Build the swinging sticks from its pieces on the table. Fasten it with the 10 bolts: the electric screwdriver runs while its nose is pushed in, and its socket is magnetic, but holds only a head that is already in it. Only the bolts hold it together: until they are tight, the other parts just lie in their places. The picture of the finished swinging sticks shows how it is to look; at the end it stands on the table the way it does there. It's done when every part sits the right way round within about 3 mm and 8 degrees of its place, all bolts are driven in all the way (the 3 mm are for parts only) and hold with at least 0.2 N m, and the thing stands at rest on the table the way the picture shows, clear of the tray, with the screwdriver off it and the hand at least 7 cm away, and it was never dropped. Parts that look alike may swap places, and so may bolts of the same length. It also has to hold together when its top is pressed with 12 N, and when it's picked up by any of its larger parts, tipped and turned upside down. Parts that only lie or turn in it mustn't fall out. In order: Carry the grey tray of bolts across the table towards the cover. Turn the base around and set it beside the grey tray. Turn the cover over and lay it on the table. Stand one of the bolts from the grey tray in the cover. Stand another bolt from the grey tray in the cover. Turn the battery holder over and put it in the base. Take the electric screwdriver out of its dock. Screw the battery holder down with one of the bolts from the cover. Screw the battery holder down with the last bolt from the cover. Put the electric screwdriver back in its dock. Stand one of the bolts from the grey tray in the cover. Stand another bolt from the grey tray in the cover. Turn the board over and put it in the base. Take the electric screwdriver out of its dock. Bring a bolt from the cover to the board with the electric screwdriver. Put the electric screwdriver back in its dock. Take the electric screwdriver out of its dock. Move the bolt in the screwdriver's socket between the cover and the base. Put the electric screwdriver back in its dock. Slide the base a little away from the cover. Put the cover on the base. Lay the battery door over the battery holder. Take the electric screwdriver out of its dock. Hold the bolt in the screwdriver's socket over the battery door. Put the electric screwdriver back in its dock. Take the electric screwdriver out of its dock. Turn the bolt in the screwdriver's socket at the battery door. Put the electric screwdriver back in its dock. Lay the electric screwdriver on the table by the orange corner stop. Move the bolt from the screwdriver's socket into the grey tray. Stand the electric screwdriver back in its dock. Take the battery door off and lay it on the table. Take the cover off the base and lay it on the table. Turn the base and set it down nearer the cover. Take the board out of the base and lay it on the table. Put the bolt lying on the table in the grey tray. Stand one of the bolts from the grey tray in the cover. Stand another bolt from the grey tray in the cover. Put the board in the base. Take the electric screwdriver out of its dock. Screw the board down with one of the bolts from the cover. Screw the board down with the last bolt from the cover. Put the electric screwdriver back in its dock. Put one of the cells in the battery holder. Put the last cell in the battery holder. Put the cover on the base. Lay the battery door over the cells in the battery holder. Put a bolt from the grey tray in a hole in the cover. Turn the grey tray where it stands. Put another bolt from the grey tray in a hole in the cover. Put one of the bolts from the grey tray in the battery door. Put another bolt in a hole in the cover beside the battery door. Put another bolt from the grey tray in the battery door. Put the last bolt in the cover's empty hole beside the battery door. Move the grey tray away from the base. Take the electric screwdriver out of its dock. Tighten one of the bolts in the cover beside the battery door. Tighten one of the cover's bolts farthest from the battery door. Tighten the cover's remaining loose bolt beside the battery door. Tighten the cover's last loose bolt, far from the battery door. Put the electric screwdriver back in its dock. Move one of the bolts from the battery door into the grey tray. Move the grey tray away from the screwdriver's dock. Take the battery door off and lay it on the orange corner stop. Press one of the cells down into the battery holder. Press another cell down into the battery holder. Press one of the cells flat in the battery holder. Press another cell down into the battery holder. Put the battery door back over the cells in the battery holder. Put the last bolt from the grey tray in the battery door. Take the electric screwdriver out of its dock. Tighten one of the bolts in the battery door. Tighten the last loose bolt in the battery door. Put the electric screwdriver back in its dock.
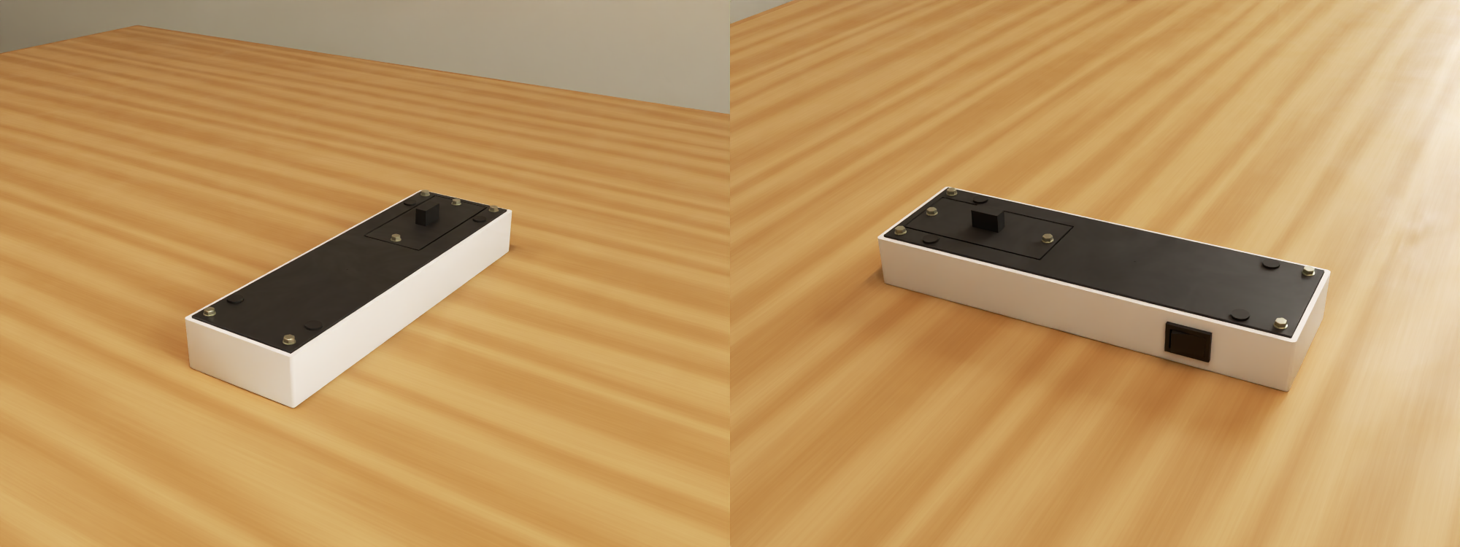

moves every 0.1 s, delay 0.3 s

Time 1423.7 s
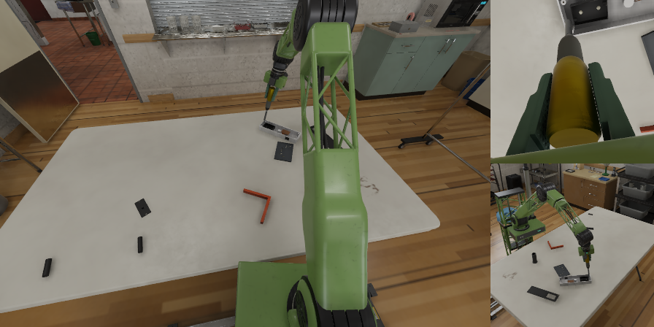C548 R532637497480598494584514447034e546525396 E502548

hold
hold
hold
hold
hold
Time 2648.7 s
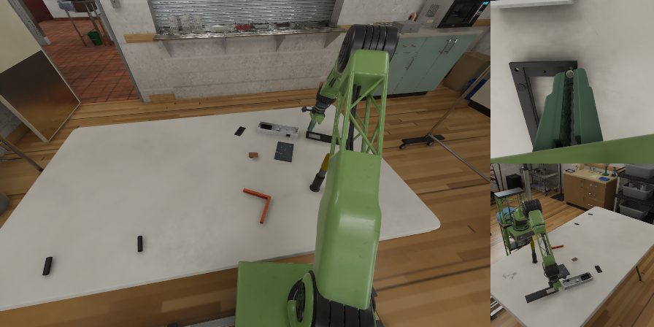C548 R599684485487599497506504600006e586544404 E502548

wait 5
R500501500
R500503500
R501504500
hold
hold
hold
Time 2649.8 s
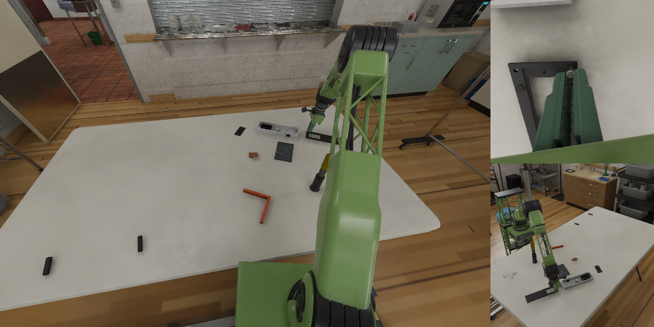C548 R599685485487599497506504600006e586544404 E502548

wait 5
R499501500
R499502500
R499503501
hold
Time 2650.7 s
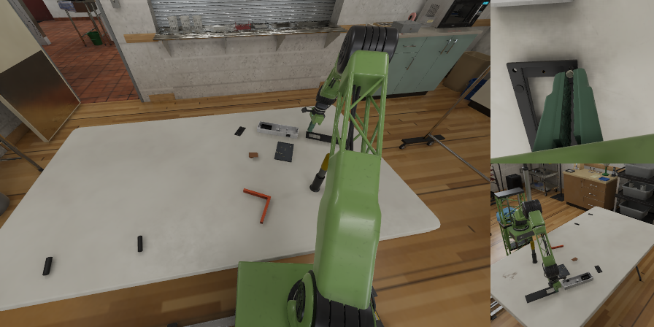C548 R599685485487599497506504600006e586544405 E502548

hold
hold
hold
hold
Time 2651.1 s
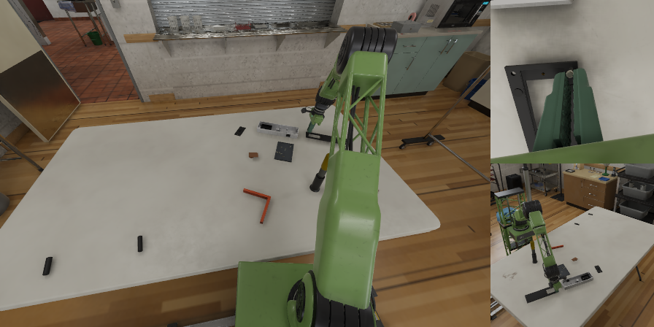C548 R599686485487599497506504600006e586545405 E502548

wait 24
R500499500
R500497499
R500496499
R500496500
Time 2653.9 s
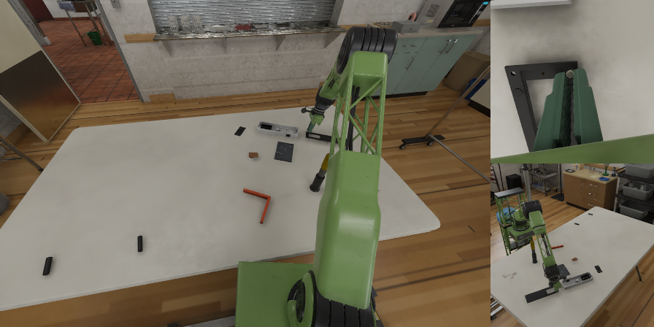C548 R599686485487599497506504600006e586545405 E502548

R500496500
hold
hold
hold
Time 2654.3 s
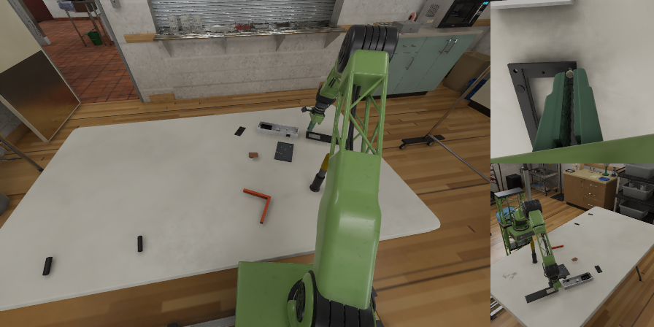C548 R599684485487599497506504600006e586544404 E502548

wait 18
R499500500
hold
hold
hold
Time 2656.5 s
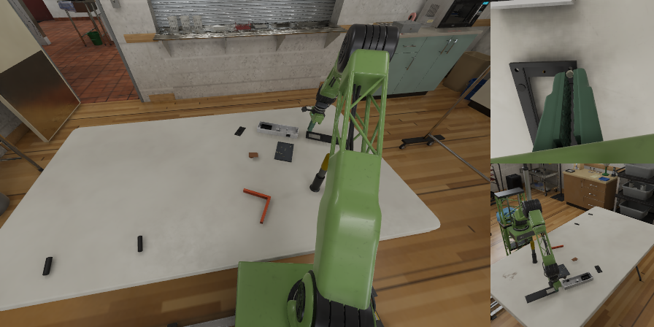C548 R598684485487599497506504600006e586544404 E502548

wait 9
R500501500
hold
hold
hold
hold
hold
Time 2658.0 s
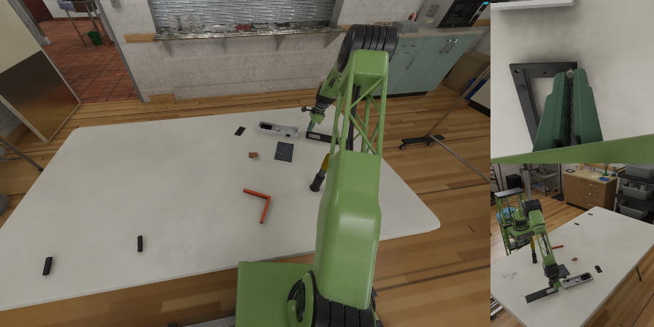C548 R598684485487599497506504600006e586544404 E502548

hold
hold
hold
R500501500
R500503500
R499504500
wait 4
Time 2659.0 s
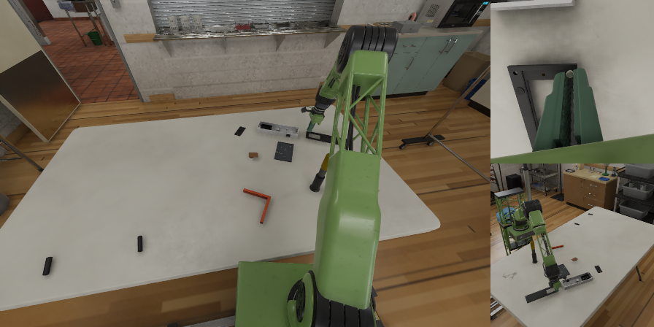C548 R598685485487599497506504600006e586544405 E502548

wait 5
R500501500
R500502500
hold
hold
hold
hold
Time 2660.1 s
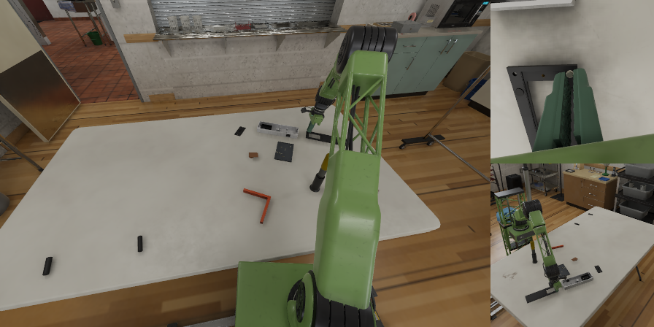C548 R598685485487599497506504600006e586545405 E502548

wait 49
R500500500500500500514
R500500500500500500505
hold
hold
R500497500
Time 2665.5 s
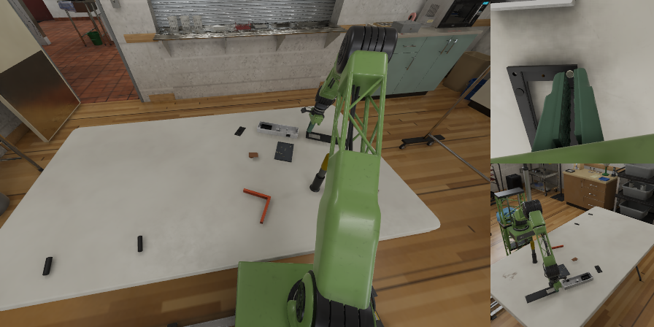C548 R598685485487599497506504600014e586545405 E502548

R500487500
R497478498498499498500
R492477491493498492500
R487480484488497486500
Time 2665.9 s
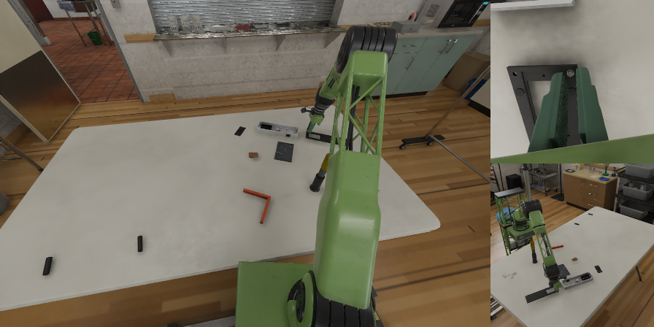C548 R598685485487599497506504600011e586544405 E502548

R484483480486496481500
R484486478485495478504
R483491477487494476500
R483495478490493475500
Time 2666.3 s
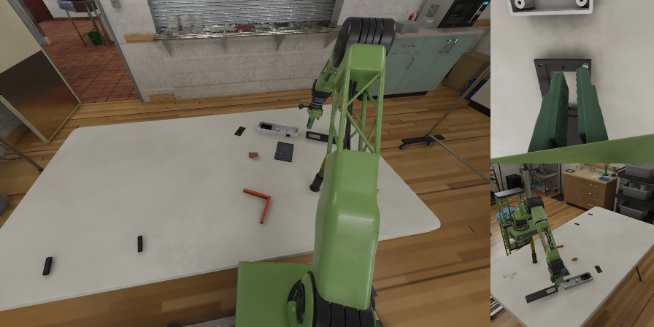C548 R595676481499599487504513599011e578539403 E502548

R484497481494491475500
R484498485497490475500
R482498487500488476500
R480499488503486477504
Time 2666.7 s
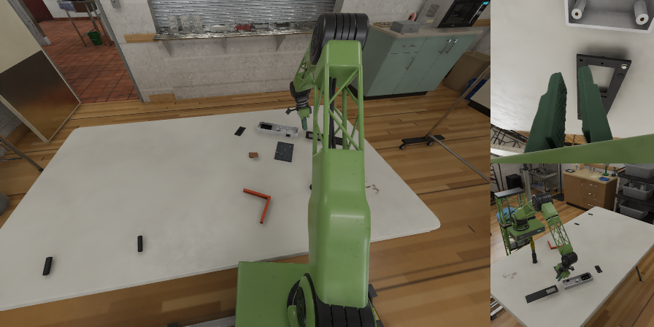C548 R588671471533590471503530595015e560537404 E502548

R479498488505484479500
R477499489508482481503
R476502489510481484500
R476505489512480488500
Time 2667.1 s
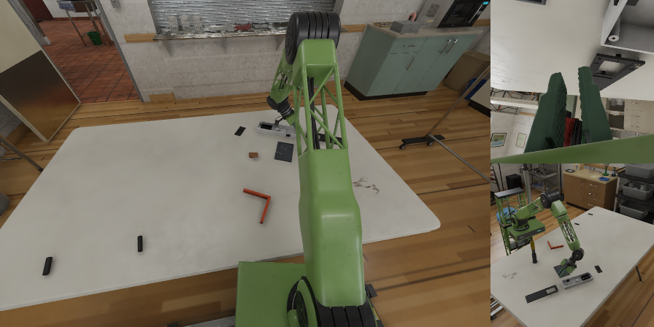C548 R580671464567571480497530595018e542536404 E502548

R475510491512478492500
R474513492512478495503
R475517494512479498500
R478517495510482499500
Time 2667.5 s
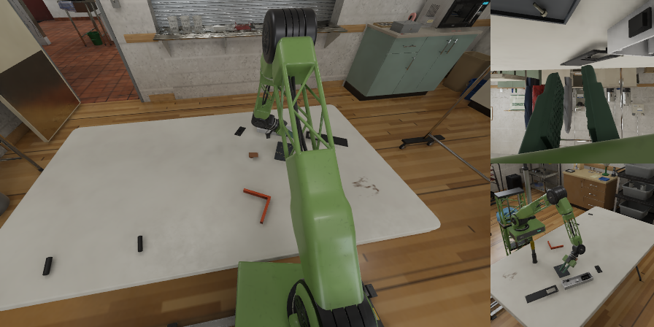C548 R571672459584553511476518595021e526534401 E502548

R484512495507487500500
R490506496505491500500
R496502497503495499500
R498501499
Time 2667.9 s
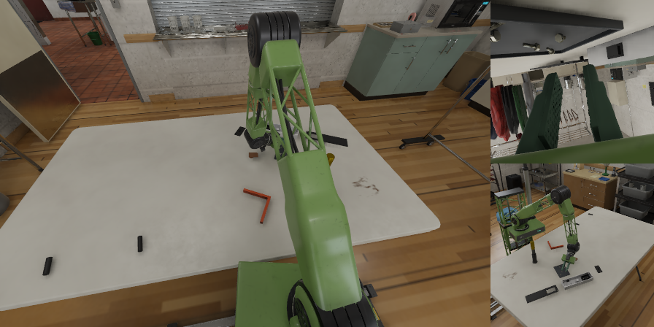C548 R560678457578544545448504585024e516537401 E502548

hold
R500500499
hold
hold
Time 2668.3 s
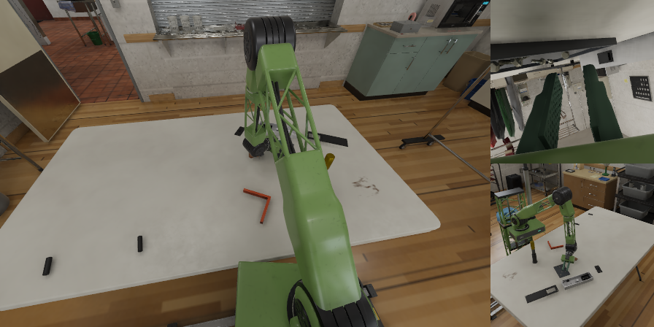C548 R557680455574541554441501581024e514539401 E502548

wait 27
R500501500500500500491
R499504500501499500500
R497507500501498500487
R497508500
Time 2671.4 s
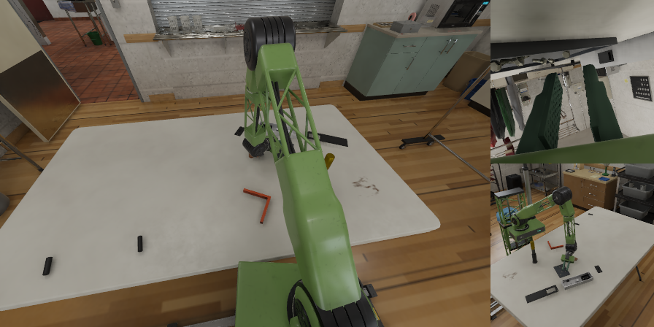C548 R557680455574541553441501581024e514539402 E502548

R499507500
R500506500
R500505499
hold
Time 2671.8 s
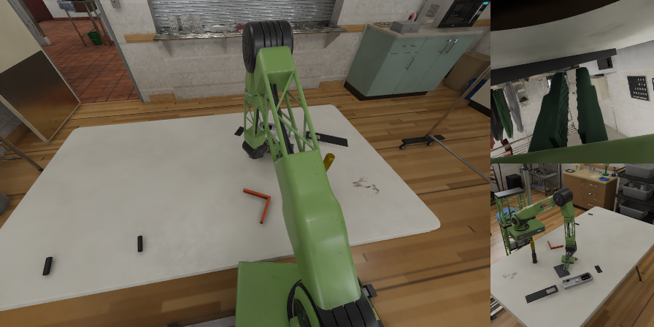C548 R556683455573540555440500580011e514541403 E502548

R500501500500499501489
hold
R500501500500500500500
hold
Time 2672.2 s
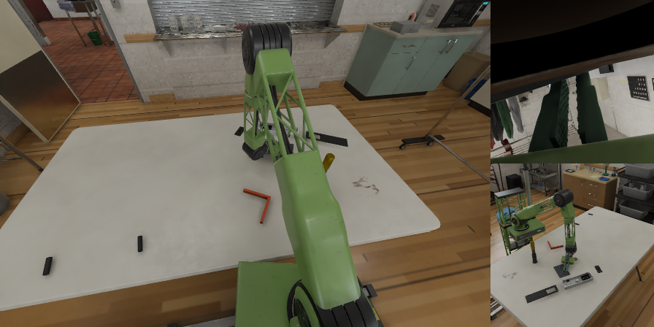C548 R556684455573540555440500580011e513543404 E502548

hold
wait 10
R500493501499500500500
R501483501498501500500
R508482501494506499500
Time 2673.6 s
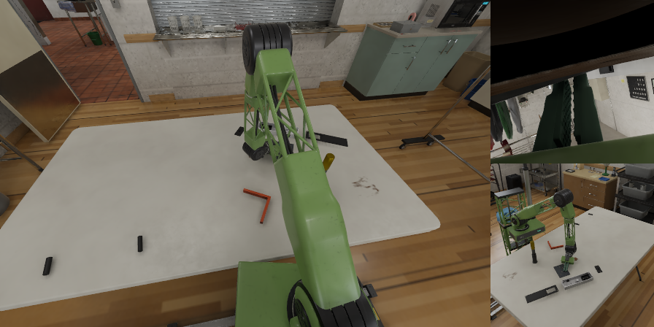C548 R557684455573540556439500580006e513543404 E502548

R517490502488511498500
R523496503483515498500
R525496503481517498500
R523498504480516500500
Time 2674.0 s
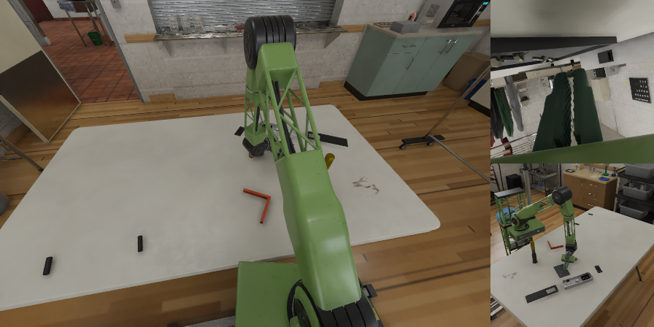C548 R558679455575542551442504582006e515538401 E502548

R521499503480515504500
R521499503480514508500
R520500505481513512500
R520501506483511516500
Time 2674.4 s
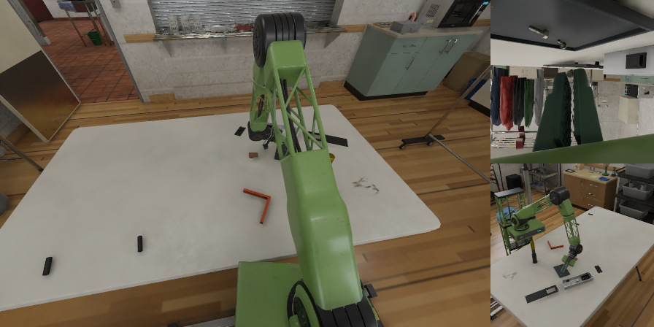C548 R568677456584551519463529588006e522537402 E502548

R520501506485509519500
R519502507487507522500
R518502508490505524500
R517500509494503525500
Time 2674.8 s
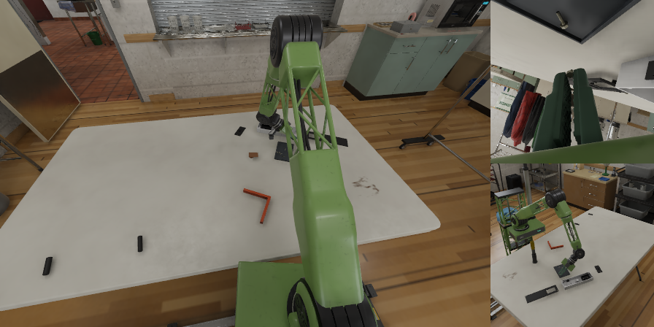C548 R577677458574566486472548583006e535538405 E502548

R516499510498502526500
R515498511502500527500
R516498512506498526500
R516498513509497523500
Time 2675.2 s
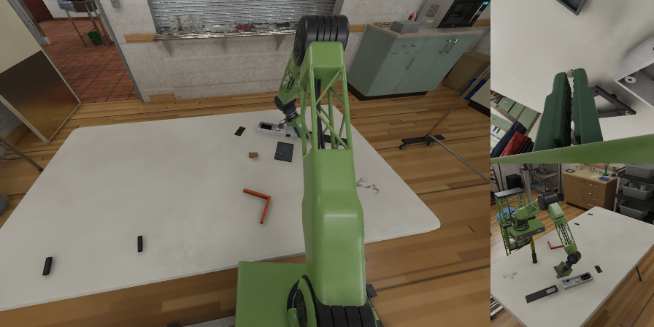C548 R584678462546584470461549578006e553538405 E502548

R514499513510497520500
R510499510509497516500
R507500506507498511500
R504500503504499506500
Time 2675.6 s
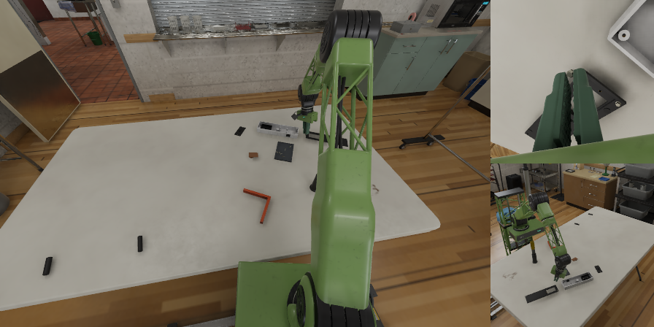C548 R591677468511597478444525579006e571535402 E502548

R502500501501500503500
hold
R500500499
R500500499
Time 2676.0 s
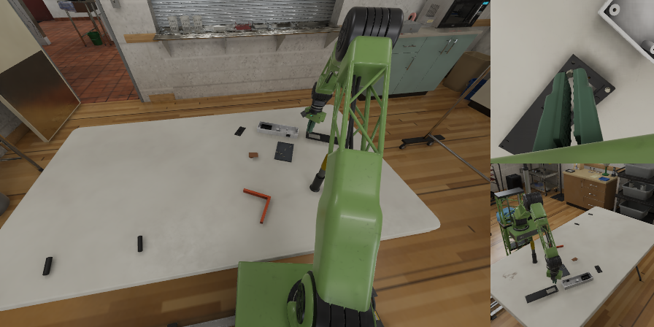C548 R594676472495599488439506579006e580534399 E502548

hold
hold
hold
hold
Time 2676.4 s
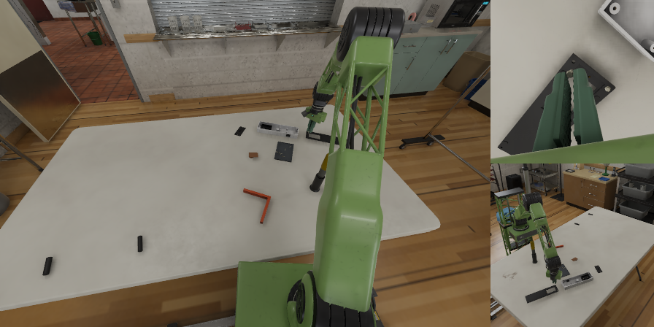C548 R594676472494599488439506579006e580534399 E502548

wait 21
R500501500
R501505500
R501510500
R500512500501500500500
R500512500
R500510500
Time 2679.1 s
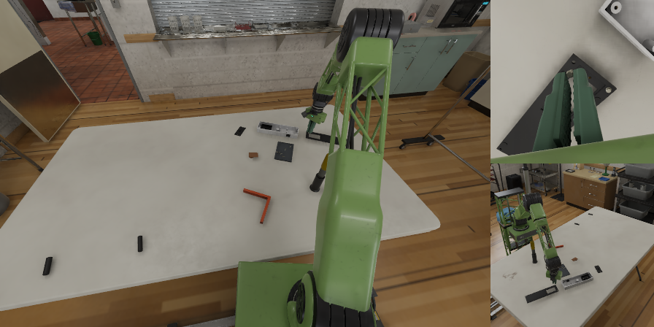C548 R595678472494599488439506579006e580534399 E502548

R500509500
R500505500
R500502500
R500501500
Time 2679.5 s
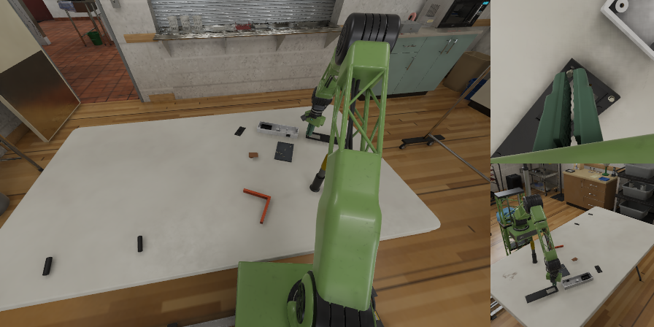C548 R595683472494599489439505579006e581537401 E502548

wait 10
R500499501
hold
R501499500
hold
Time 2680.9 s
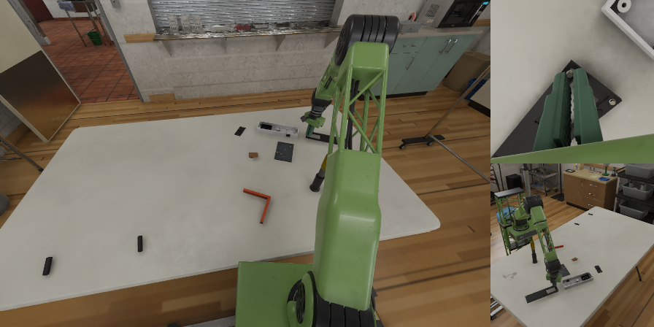C548 R595684472494599489439505579006e581538402 E502548

R500500500
hold
hold
hold
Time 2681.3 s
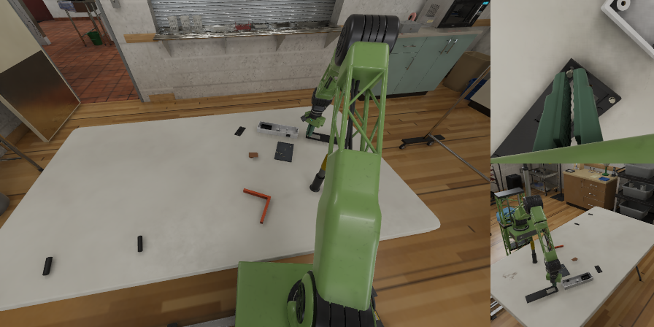C548 R595684472494599489439505579006e581538401 E502548

hold
hold
hold
R500501500
R500503500
R500504500
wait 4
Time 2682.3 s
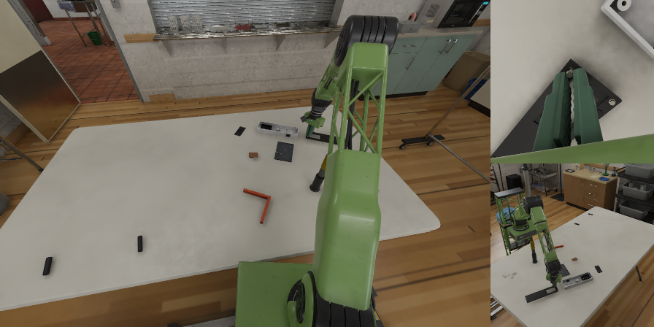C548 R595685472494599489439505579006e581538402 E502548

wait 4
R500501500
R499502500
R499503500
hold
hold
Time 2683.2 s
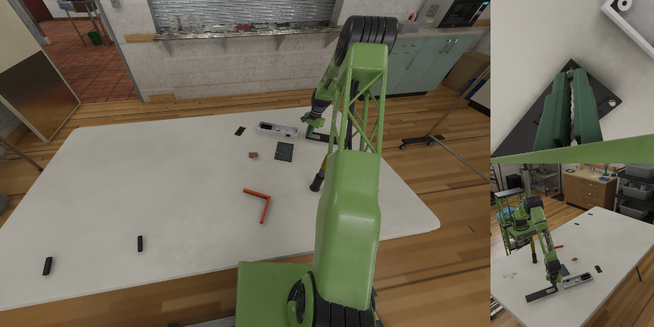C548 R595685472494599489439505579006e581539402 E502548

hold
hold
hold
hold
